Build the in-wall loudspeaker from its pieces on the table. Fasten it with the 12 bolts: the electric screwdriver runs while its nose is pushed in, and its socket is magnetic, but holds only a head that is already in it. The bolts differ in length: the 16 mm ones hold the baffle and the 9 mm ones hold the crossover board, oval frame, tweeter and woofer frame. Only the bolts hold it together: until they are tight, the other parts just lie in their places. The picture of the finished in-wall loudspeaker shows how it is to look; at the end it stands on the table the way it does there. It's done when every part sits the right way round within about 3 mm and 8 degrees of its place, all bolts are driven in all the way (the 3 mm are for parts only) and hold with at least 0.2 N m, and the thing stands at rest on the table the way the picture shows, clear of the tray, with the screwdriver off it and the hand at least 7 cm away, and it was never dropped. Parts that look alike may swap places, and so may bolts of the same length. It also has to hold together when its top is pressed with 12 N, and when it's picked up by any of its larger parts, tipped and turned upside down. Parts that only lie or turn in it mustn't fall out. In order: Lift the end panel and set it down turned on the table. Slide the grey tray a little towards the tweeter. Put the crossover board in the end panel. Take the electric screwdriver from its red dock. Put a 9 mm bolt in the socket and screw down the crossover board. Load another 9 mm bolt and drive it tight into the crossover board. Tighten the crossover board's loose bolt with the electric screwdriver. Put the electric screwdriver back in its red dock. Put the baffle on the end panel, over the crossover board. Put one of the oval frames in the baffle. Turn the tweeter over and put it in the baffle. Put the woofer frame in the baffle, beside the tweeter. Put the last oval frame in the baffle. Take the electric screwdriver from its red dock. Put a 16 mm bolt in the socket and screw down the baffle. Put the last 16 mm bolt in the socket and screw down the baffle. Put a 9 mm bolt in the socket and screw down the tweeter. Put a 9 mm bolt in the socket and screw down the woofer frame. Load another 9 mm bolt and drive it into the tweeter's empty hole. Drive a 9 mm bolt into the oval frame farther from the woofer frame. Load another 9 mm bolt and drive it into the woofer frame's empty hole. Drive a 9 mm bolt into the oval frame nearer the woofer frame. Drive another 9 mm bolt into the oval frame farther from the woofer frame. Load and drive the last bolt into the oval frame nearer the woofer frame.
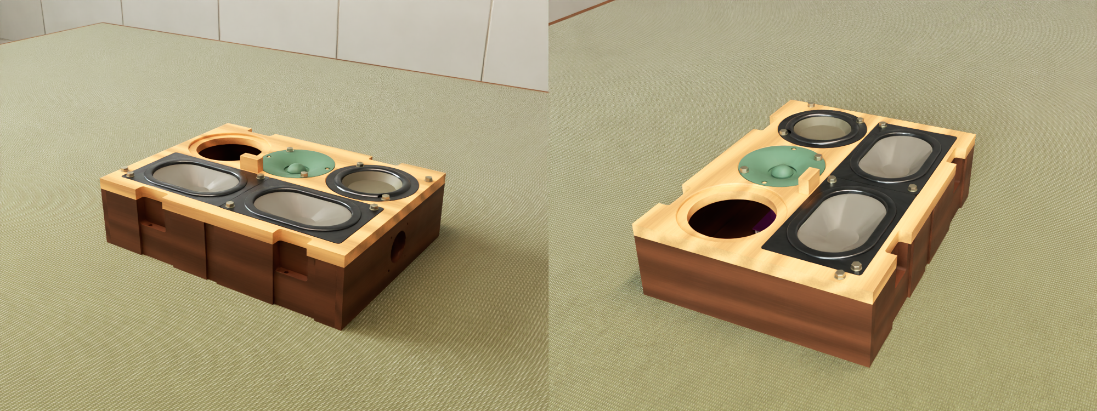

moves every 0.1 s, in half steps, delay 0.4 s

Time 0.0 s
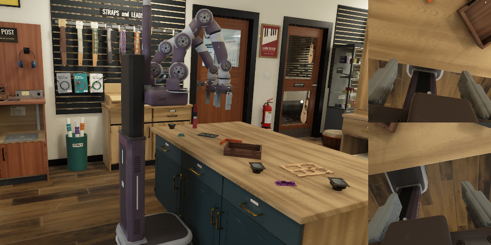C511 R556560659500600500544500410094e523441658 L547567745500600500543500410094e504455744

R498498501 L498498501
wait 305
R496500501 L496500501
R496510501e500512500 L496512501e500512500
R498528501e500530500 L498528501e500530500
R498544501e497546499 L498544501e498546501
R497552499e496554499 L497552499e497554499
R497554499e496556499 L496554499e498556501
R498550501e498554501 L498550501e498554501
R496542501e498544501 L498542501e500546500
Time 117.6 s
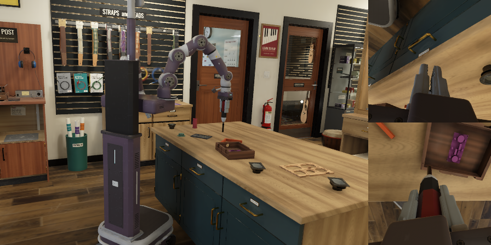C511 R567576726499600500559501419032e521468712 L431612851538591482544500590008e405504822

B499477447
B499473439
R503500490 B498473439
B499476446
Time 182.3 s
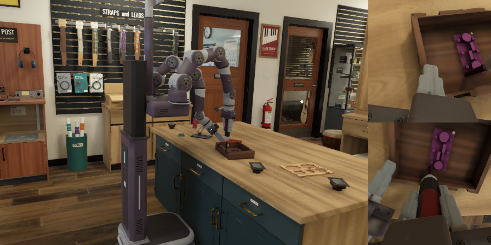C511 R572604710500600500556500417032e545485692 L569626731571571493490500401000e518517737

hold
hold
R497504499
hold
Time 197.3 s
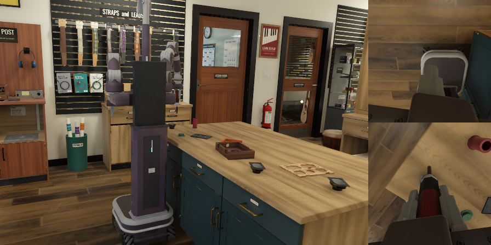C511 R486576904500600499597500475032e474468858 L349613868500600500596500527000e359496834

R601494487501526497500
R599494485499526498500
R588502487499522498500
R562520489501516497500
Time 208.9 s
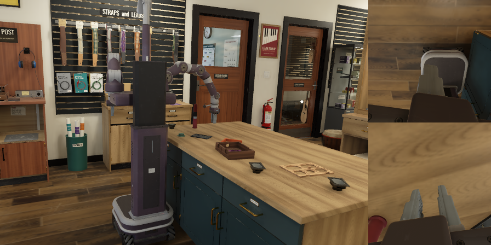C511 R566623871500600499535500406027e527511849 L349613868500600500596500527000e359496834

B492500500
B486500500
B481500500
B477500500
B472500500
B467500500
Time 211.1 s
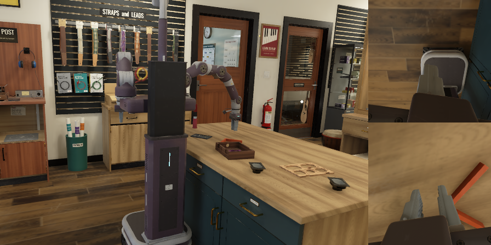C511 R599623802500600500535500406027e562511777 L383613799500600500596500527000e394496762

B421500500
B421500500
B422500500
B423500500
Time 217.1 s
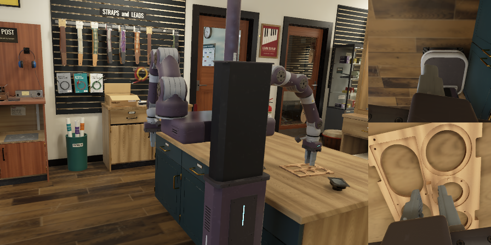C511 R678632641500600500534500406027e641520621 L460613641500600500596500527000e470496607

R499508498
R499510498
R499510498
R499508498
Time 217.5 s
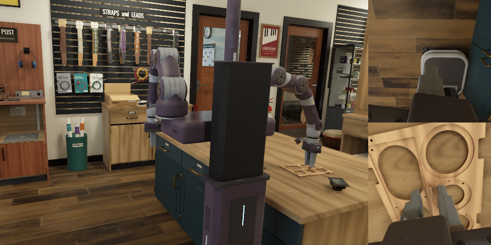C511 R678635641500600500534500406027e641522621 L460613641500600500596500527000e470496607

hold
hold
R499496496500500500474
hold
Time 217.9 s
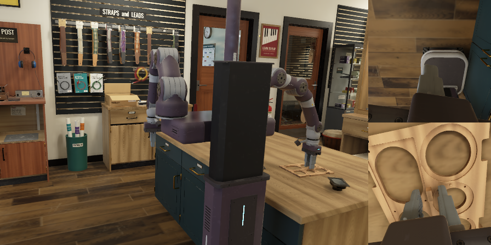C511 R678637641500600500534500406027e641525621 L460613641500600500596500527000e470496607

R499498498
hold
hold
hold
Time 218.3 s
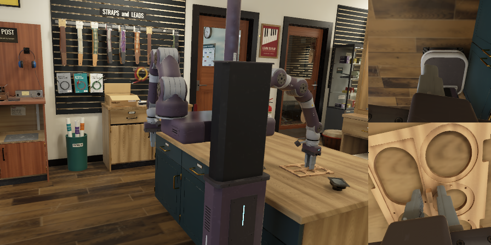C511 R678638641500600500534500406009e641525621 L460613641500600500596500527000e470496607

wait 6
R499492498
R499476498
R496456499500502500500
R490438501500504500500
R475434507498512501500
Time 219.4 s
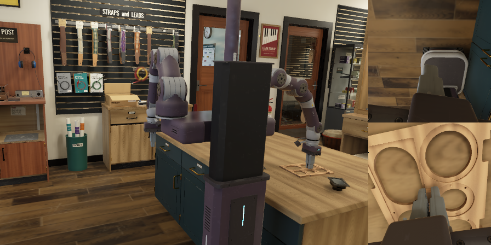C511 R679638641500600500534500406007e641525621 L460613641500600500596500527000e470496607

R448446520498524501500
R424464532500534500500
R409478537501540502500
R405486539501542502500
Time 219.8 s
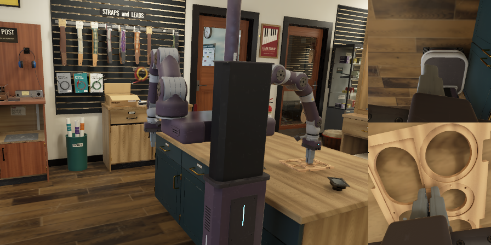C511 R678630642501600500533500406007e640518621 L460613641500600500596500527000e470496607

R404488541501540502500
R405486543501540502500
R404486541501538502500
R402488542501538502500
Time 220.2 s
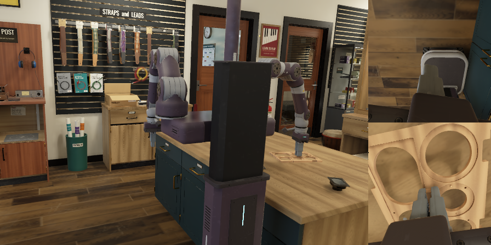C511 R662622649501600500507500400007e633506626 L460613641500600500596500527000e470496607

R404486541501538502500
R404486541501536502500
R409488537501532502500
R417490535501530502500
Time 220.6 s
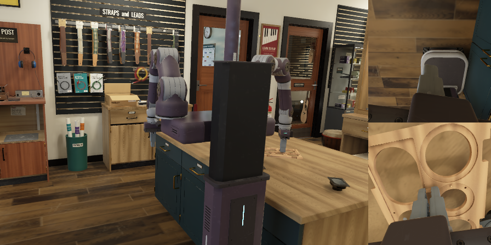C511 R645620657501600499482500402007e622500634 L460613641500600500596500527000e470496607

R428490531501526502500
R443490524501522502500
R457492517501516502500
R472494510501510502500
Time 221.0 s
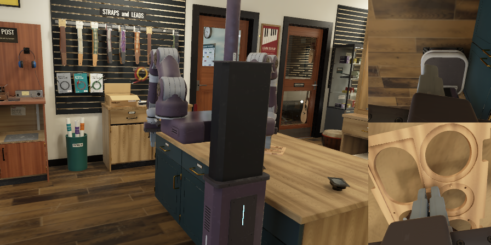C511 R626618666501600499458500409007e609497641 L460613641500600500596500527000e470496607

R486496503
hold
hold
R499498498
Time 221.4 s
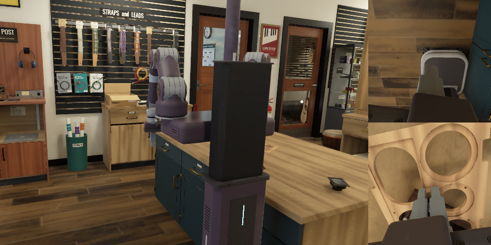C511 R613616671501600499444500417007e601495645 L460613641500600500596500527000e470496607

B501501498
B508507488
B519516472
B531525454
B540531443
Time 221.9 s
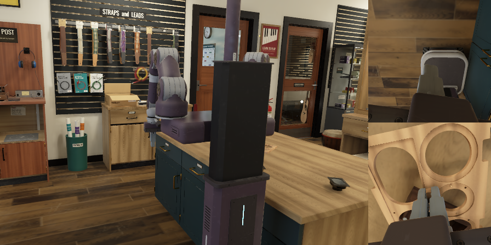C511 R612616672500600499442499418007e600495646 L460613641500600500596500527000e470496607

B543534438
B540532442
B533526452
B521517469
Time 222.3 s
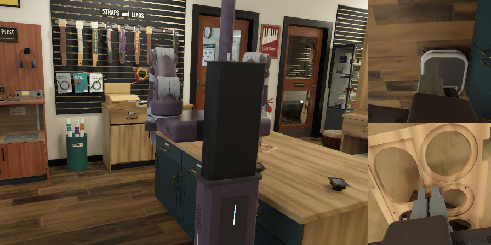C511 R613616670500600500437499423007e598495645 L459613649499600500598501520000e466496615

B509508485
B509507485
B517514470
B528522453
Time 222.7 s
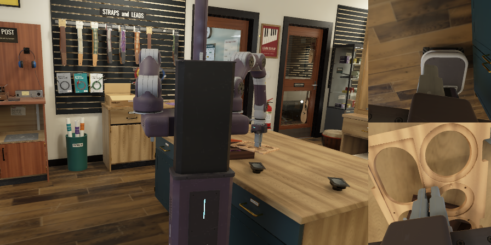C511 R611616667500600499425500434007e595495643 L457614672500600500600500504000e459496636

B535527442
B538529438
B535527442
B528521454
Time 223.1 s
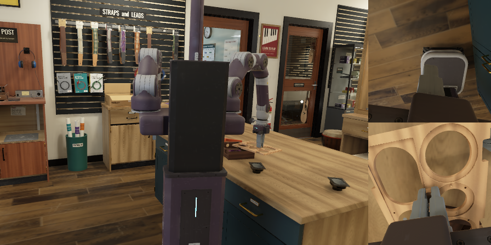C511 R613616663499600500422499438007e594495642 L459613676499600501600501499000e458496643

B517514470
B508507485
B508508484
B516515469
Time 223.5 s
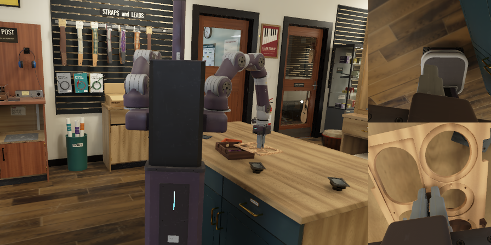C511 R613616659500600499412500453007e592495639 L464614699500600500598500481000e458496664

B526524452
B532529441
B534531439
B531528444
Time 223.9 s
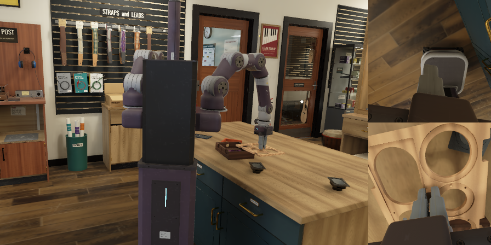C511 R615616654499600500409499459007e591495638 L469613705500600500597501474000e459496671

B524522455
B514513472
B507507485
B509509482
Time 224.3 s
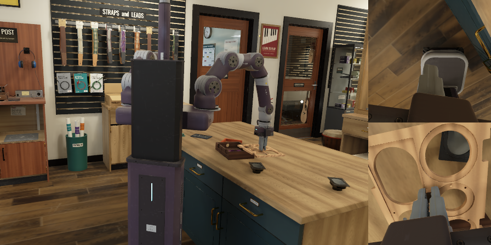C511 R613616648500600499403500474007e587495635 L476614721500600500591500459000e463496688

B516518466
B525527450
B530532440
B531533438
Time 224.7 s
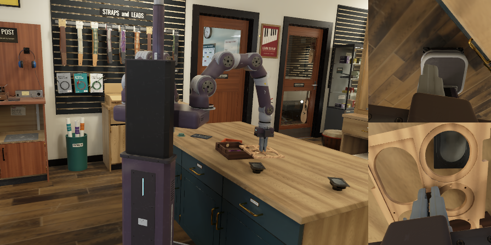C511 R612616644500600499401499483007e585495633 L484613729500600500587500451000e466496698

B528530444
R502500493502500499500 B521523458
B511513476
B506507487
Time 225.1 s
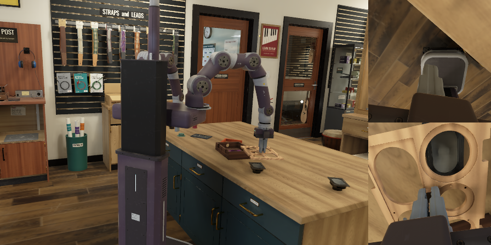C511 R609616637500600500400500496007e581495631 L493613739500600500580500440000e471496710

B509511480
B517522462
B524531447
B529536440
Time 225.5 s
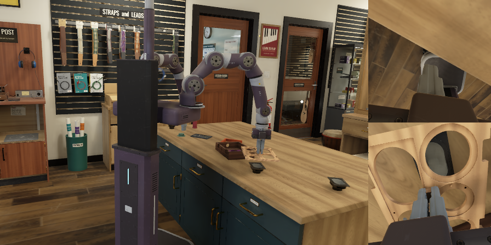C511 R606616632500600500400500509007e577495628 L502614748500600500572500430000e478496721

B529536440
B525531447
B517522461
B509512479
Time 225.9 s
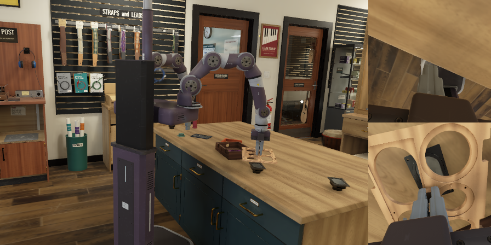C511 R602617627500600501402500518007e573495627 L511613751500600501565501424000e483496729

B506508486
B512514477
B522526459
B531535445
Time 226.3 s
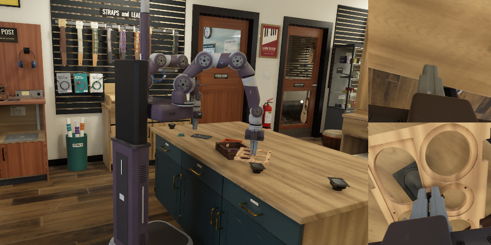C511 R594616624500600500406500533007e566495626 L523614761500600500552500415000e493496741

R498494513 B535539439
B534538440
B528532448
B520523462
